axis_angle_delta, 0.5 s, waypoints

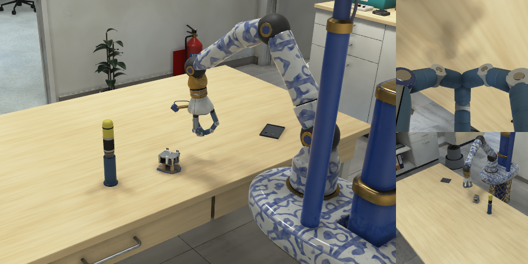R 507 68 96, -11 -10 -99, 40 -91 5, 0, tips 0 -8 132, 6 4 133, -6 4 132. Base. Camera -750 1092 884, 71 -56 -43, -61 -79 3

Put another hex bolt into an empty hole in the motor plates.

position: 2.6 11.4 -0.2; rotation: -0.05 1.00 0.00 7.0; thumb: 0.0 0.9 -0.7; index: -1.2 -0.7 -0.9; middle: 1.2 -0.7 -0.9
base: 0.0 0.0 0.0
